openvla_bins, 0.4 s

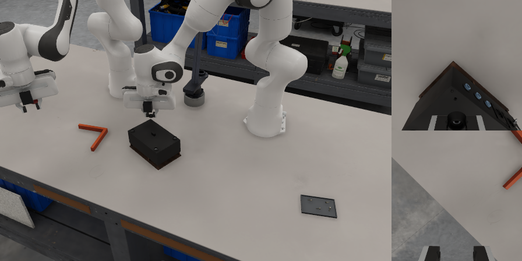R -562 -79 1179, 0 78 63, 90 -27 34, 33. L -179 -66 1380, 0 78 62, 100 4 -4, 17. Camera 1697, 1 -78 -63

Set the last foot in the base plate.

128 128 128 128 128 128 104 127 133 135 128 128 128 0
